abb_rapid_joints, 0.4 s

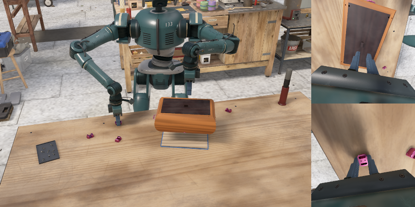R joints 83 42 -116 97 -100 60 -47, 439 -210 14, 0 0 -100, 96 28 0, 25. L joints 91 31 -79 78 89 -101 134, 540 170 272, 0 0 -100, -100 6 0, 20. Torso joints 399. Base. Camera 1817 116 994, -85 -7 -53, -7 100 -3
T_ROB_R: MoveAbsJ [82.8,41.7,-116.3,97.0,-100.2,60.0,-46.8], vmax, fine, tool0;
T_ROB_R: g_MoveTo 24.6;
T_ROB_L: MoveAbsJ [91.0,31.1,-79.3,78.4,88.6,-101.1,133.8], vmax, fine, tool0;
T_ROB_L: g_MoveTo 20.2;
Set_torso [399.4];
Set_base [0.0,0.0,0.0];

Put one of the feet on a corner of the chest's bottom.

T_ROB_R: MoveAbsJ [83.8,42.3,-116.0,98.0,-99.7,60.9,-46.8], vmax, fine, tool0;
T_ROB_R: g_MoveTo 1.3;
T_ROB_L: MoveAbsJ [90.4,30.6,-78.1,77.2,90.5,-101.0,131.5], vmax, fine, tool0;
T_ROB_L: g_MoveTo 25.2;
